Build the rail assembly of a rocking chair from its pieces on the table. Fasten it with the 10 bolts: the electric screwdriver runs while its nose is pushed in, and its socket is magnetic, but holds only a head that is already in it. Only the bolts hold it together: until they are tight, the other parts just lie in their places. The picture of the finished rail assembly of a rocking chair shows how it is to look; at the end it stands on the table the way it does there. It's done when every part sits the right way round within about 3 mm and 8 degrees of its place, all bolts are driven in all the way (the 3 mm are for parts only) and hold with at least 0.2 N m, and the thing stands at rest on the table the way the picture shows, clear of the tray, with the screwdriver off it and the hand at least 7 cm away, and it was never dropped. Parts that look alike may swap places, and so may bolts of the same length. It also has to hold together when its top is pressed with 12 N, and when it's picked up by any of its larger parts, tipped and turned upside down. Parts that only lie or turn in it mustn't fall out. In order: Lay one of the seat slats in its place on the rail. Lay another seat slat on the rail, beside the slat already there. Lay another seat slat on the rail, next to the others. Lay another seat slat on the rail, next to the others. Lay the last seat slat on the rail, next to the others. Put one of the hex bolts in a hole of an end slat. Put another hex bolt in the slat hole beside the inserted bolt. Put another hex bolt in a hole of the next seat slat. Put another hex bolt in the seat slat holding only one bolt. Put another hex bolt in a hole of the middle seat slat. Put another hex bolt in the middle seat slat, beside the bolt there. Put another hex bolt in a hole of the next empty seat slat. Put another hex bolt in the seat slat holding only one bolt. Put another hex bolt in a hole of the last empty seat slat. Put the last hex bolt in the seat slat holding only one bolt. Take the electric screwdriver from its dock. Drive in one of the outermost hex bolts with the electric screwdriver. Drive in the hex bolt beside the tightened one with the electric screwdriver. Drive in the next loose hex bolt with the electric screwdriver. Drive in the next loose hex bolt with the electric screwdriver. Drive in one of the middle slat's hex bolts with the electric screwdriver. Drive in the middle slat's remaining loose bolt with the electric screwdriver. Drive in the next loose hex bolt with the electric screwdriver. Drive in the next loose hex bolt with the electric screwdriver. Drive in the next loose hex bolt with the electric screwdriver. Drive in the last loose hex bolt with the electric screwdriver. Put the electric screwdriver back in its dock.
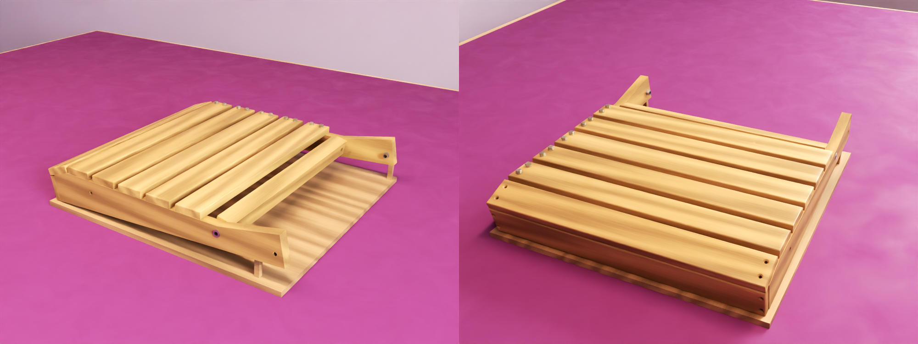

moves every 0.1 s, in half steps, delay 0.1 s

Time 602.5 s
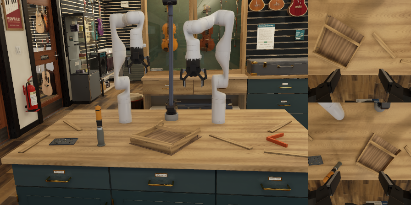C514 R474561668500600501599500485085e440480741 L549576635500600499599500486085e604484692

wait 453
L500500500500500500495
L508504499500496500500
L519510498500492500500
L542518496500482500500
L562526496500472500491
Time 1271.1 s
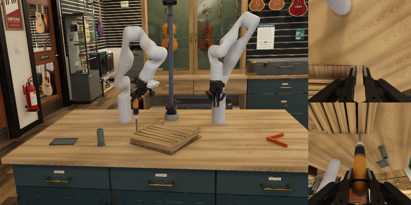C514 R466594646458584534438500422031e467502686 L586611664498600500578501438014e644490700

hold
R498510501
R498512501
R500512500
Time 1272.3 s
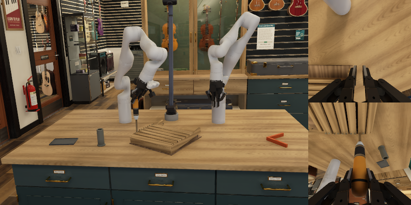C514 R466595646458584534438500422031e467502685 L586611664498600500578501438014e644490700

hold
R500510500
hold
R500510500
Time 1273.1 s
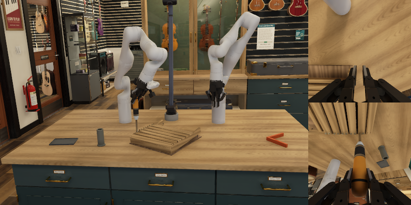C514 R466595646458584534438500422031e467502685 L586611664498600500578501438014e644490700

hold
hold
hold
R498512501
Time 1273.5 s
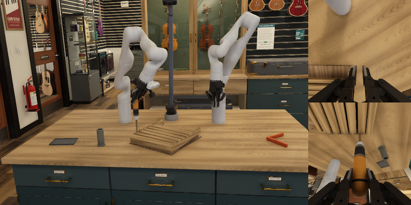C514 R466595646458584534438500422031e467503685 L586611664498600500578501438014e644490700

hold
hold
hold
R500512500
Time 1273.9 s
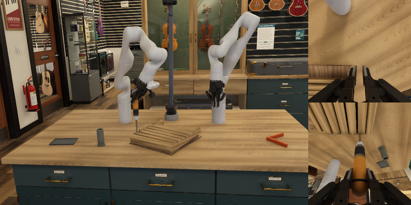C514 R466595646458584534438500422031e467502685 L586611664498600500578501438014e644490700

hold
R500514500
hold
hold
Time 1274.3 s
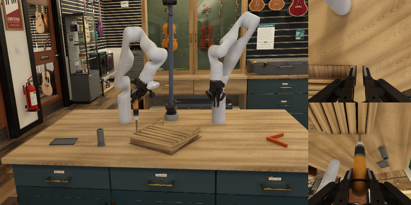C514 R466595646458584534438500422031e467503685 L586611664498600500578501438014e644490700

hold
hold
hold
hold
hold
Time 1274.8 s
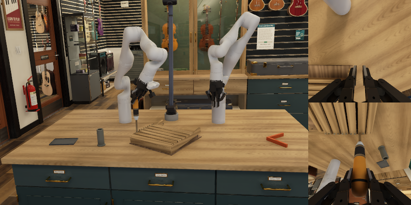C514 R466595646458584534438500422031e467503685 L586611664498600500578501438014e644490700

hold
hold
hold
R498512501
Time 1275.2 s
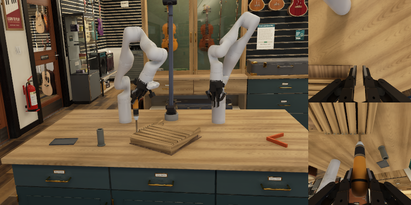C514 R466595646458584534438500422031e467503685 L586611664498600500578501438014e644490700

R500506500
R500496500
R500486500
R504478505
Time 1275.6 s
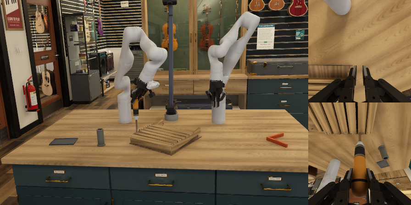C514 R466595646458584534438500422031e467503685 L586611664498600500578501438014e644490700

R508466514
R514462522
R515474524
R513486520
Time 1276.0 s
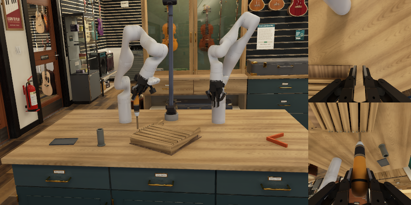C514 R467589649458584534438500422031e467500688 L586611664498600500578501438014e644490700

R507492510
hold
hold
hold
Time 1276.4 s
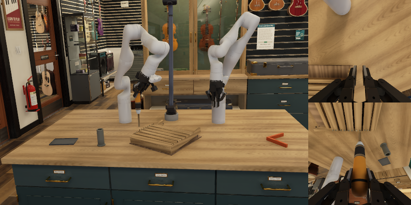C514 R469588651458584534438500422031e467499690 L586611664498600500578501438014e644490700

hold
R500498500
hold
hold
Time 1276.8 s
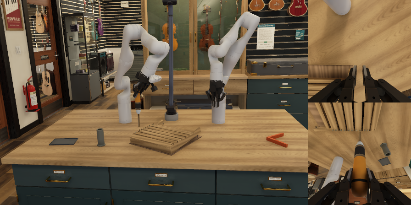C514 R469588651458584534438500422031e467499690 L586611664498600500578501438014e644490700

hold
hold
hold
hold
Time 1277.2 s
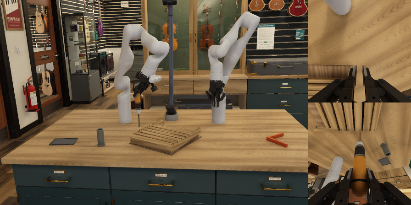C514 R469588651458584534438500422031e467499690 L586611664498600500578501438014e644490700

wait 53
R502506499
R503514497
R503516497
R502514499
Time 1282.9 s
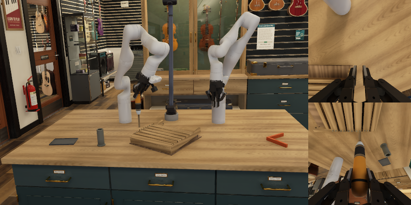C514 R469590651458584534438500422031e468500689 L586611664498600500578501438014e644490700

R500510500
R500508500
R502504499
R502504499
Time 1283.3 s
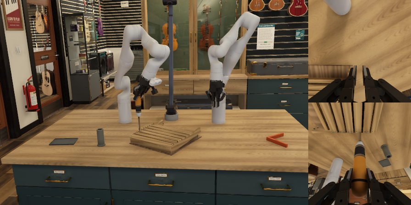C514 R469592651458584534438500422031e468500689 L586611664498600500578501438014e644490700

R500504500
hold
R500502500
hold
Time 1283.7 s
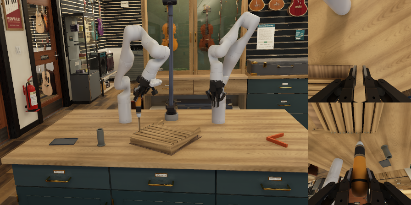C514 R470593651458584534438501422031e468500688 L586611664498600500578501438014e644490700

R500502500
hold
hold
R500504500
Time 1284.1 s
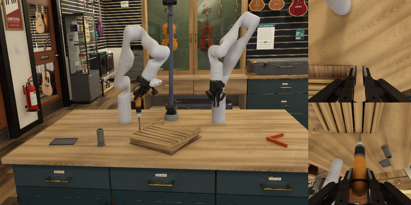C514 R470593651458584534438501422031e468501688 L586611664498600500578501438014e644490700

hold
hold
R500504500
hold
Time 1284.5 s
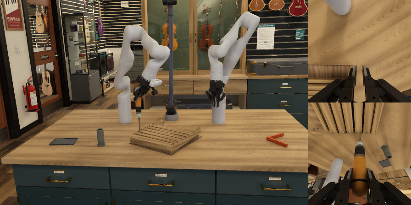C514 R470593651458584534438501422031e468501688 L586611664498600500578501438014e644490700

R500506500
hold
R500506500
R498506501
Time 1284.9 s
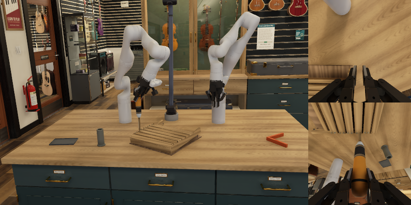C514 R470593651458584534438501422031e468501688 L586611664498600500578501438014e644490700

R498508501
R498510501
R500512500
R500514500
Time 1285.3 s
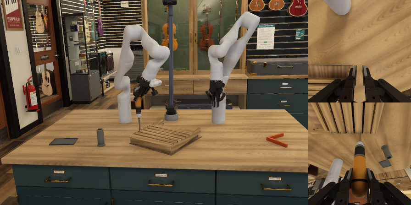C514 R470594651458584534438501422031e468500688 L586611664498600500578501438014e644490700

hold
hold
hold
hold
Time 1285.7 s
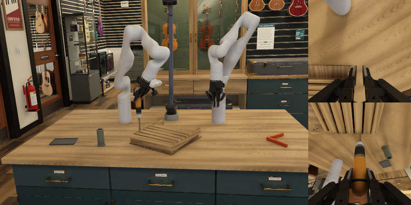C514 R470594651458584534438501422031e468501688 L586611664498600500578501438014e644490700

hold
hold
hold
hold
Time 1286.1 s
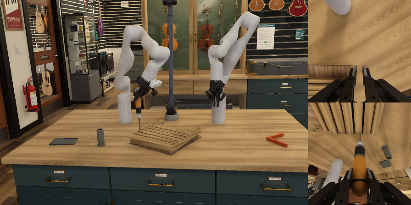C514 R470594651458584534438501422031e468501688 L586611664498600500578501438014e644490700

hold
R500510500
hold
hold
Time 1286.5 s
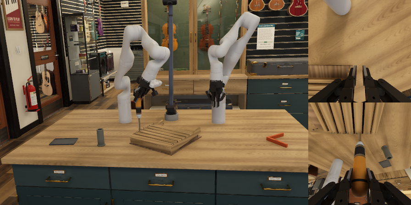C514 R470594651458584534438501422031e468501688 L586611664498600500578501438014e644490700

R500510500
hold
R500510500
hold
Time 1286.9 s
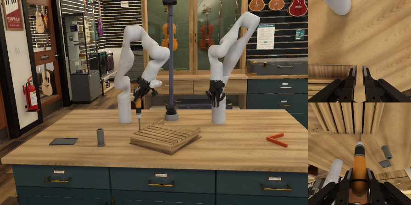C514 R470595651458584534438501422031e468501688 L586611664498600500578501438014e644490700

R500510500
hold
hold
R500510500
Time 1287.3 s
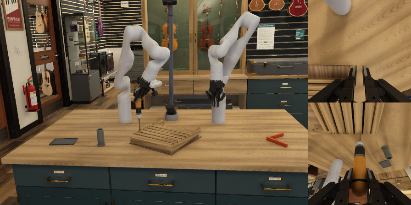C514 R470595651458584534438501422031e468501688 L586611664498600500578501438014e644490700

hold
R500510500
hold
R500510500
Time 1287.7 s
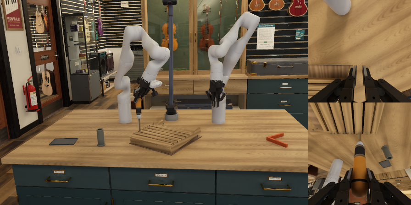C514 R470595651458584534438501422031e468501688 L586611664498600500578501438014e644490700

hold
R500510500
hold
R500510500
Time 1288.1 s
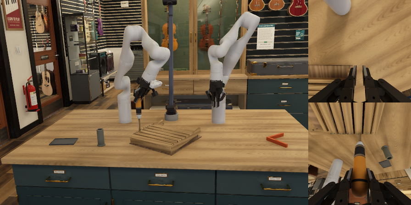C514 R470595651458584534438501422031e468501688 L586611664498600500578501438014e644490700

hold
R500510500
hold
R498512501
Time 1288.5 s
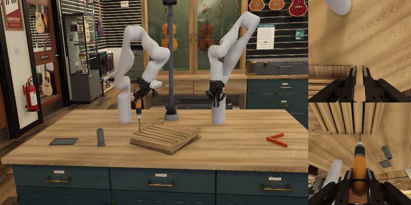C514 R470595651458584534438501422031e468501688 L586611664498600500578501438014e644490700

hold
hold
R500512500
hold
